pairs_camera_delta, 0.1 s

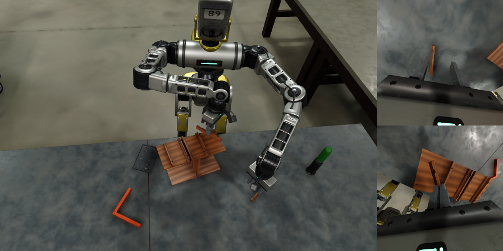R 85 24 1079, -16 72 67, -54 50 -67, 3. L 285 262 1106, -7 62 78, -63 -64 45, 50. Base. Camera 1880, 3 -62 -78

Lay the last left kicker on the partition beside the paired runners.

R: position x=-4 y=+10 z=+2 rotation rx=-4.8 ry=+7.6 rz=+18.0 grip=-3 | L: position x=+6 y=+23 z=+1 rotation rx=-0.2 ry=-1.8 rz=-5.6 | base forward=+0 left=+0 turn_left=+0.0
